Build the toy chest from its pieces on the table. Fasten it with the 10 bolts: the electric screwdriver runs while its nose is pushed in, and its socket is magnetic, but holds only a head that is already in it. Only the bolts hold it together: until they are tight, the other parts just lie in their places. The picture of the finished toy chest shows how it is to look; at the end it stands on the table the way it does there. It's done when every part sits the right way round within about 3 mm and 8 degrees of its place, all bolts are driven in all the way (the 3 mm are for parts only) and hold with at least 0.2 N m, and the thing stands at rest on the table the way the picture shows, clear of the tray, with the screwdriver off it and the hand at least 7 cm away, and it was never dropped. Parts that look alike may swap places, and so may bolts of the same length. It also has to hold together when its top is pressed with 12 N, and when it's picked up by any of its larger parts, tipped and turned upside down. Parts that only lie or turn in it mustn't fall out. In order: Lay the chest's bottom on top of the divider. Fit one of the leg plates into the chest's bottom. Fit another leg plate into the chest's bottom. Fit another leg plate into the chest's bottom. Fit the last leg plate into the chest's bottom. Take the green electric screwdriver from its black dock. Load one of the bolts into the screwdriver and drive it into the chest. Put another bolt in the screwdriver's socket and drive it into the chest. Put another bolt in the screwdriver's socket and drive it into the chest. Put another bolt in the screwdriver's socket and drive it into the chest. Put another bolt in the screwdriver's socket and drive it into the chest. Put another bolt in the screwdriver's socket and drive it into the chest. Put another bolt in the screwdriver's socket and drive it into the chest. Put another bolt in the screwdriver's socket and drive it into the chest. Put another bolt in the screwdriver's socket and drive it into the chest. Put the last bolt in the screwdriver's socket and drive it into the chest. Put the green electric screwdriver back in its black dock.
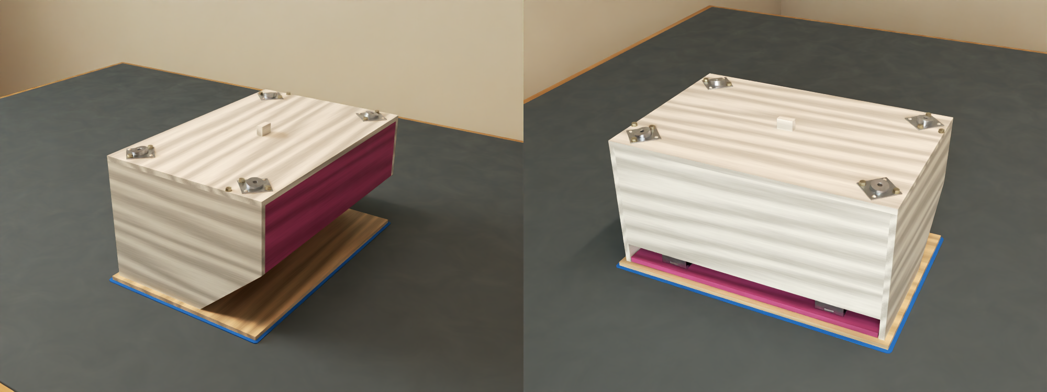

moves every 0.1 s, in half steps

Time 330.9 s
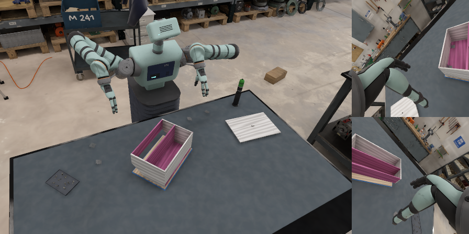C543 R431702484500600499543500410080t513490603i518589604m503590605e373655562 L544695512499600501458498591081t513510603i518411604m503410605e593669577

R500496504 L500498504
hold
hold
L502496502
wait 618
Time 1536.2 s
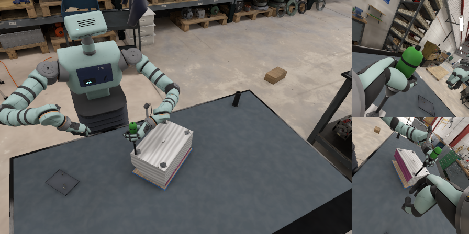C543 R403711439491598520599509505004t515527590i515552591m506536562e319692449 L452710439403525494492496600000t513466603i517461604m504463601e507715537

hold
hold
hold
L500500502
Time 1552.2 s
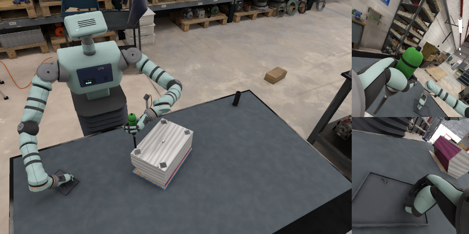C543 R373784420488598518583500556004t515528591i515551592m506537562e328724459 L452696438403524494493496600000t512466603i517461604m504463601e509707534

R502490504
R500486502
R498480500500506500500
R496476494500516498500t500501500i500499500
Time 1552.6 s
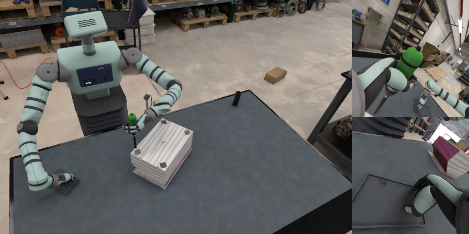C543 R373782420488598518584500554004t515528591i515551592m506537562e327724459 L452696438403524494493496600000t512466603i517461604m504463601e509707534

R494482484500534498500
R492488478500544500500
R492492482498538500500t500503499i500498499
R494492488498526500500t501506498i501496498m500500497
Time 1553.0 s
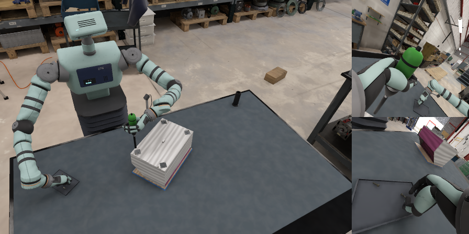C543 R372780416493598520595500533002t515529591i515551592m506537562e321724460 L452695438403524494493496600000t512466603i517461604m504463601e509707534

R496496494500514500500t501507497i501494497
Rt500499501i500501501m499500500
Ri499502502
Rt499496502m500500502
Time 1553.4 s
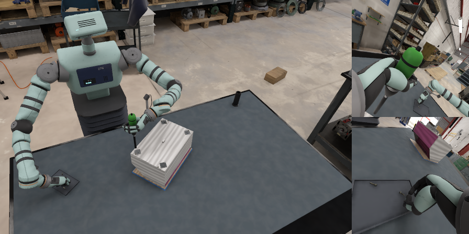C543 R372780414495598520597500524000t515533589i516548590m505536560e320724460 L452696438403524494493496600000t512466603i517461604m504463601e509707534

Rm500500502
hold
hold
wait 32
R500498506500496500500
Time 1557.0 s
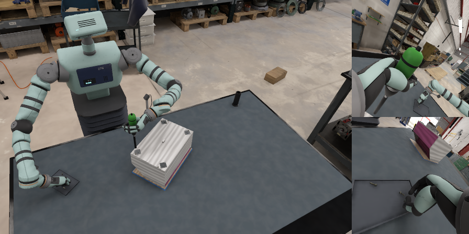C543 R372780414495598520597500524000t515530591i515549592m505536563e320724460 L452696438403524494493496600000t512466603i517461604m504463601e509707534

R502502512500488500500
R504508516500482500500
R506514518500480500500
R504516516500484500500
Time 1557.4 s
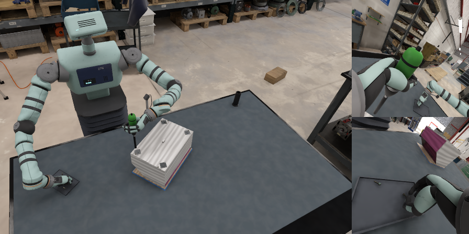C543 R373783417493598520593500537000t515530591i515549592m505536563e323724460 L452696438403524494493496600000t512466603i517461604m504463601e509707534

R502514510
R500510506498498500500
R498504504
R498500502
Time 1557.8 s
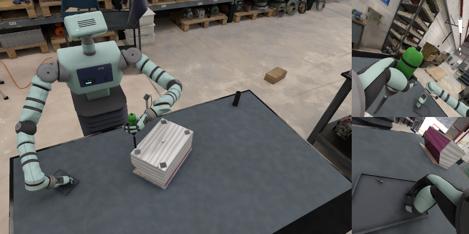C543 R373785418492598519592500539000t515530591i515549592m505536563e324726460 L452695438403524494493496600000t512466603i517461604m504463601e509707534

hold
Rt500499500
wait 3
Rt500503499i500497499m500500499
Rt501505498i501495498m500500497
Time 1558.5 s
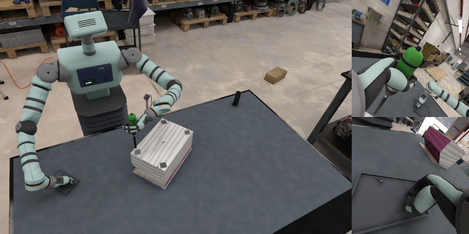C543 R373785418492598519592500539000t515530590i515549592m505536562e324726460 L452696438403524494493496600000t512466603i517461604m504463601e509707534

Rt501506497i501494497
Rt501505498i501495498m500500497
Rt500504499m500500497
hold
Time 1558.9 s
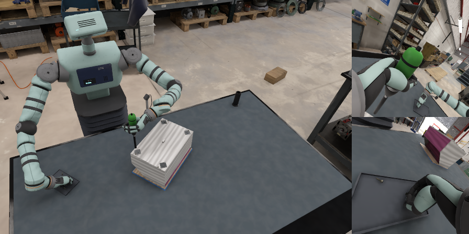C543 R373785418492598519592500539000t515534589i516545590m505536558e324726460 L452695438403524494493496600000t512466603i517461604m504463601e509707534

Ri501496498m500500497
Rt500504498
Rm500500497
hold
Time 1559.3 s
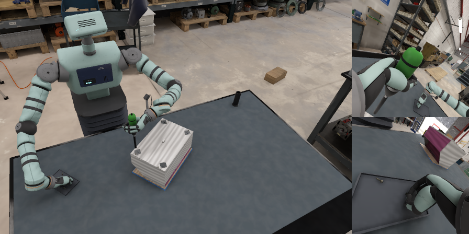C543 R373785418492598519592500539000t515534589i516545591m505536555e324726460 L452696438403524494493496600000t512466603i517461604m504463601e509707534

R500498504m500500498
Rm500501498
hold
Rm500501499
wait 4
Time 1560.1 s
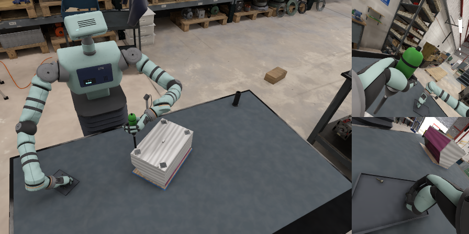C543 R373786418492598519592500539000t515534589i516545591m505538553e324726460 L452696438403524494493496600000t512466603i517461604m504463601e509707534

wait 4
Rt501504498
hold
hold
hold
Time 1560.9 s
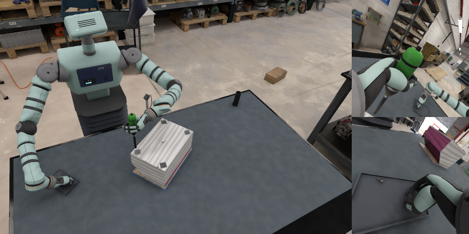C543 R373786418492598519592500539000t515534589i516545591m505538553e324726460 L452695438403524494493496600000t512466603i517461604m504463601e509707534

hold
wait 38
R500496502 L498496504498500498500
R500494502t501505498 L494498506496502496500
R500492502 L488500508494504494500
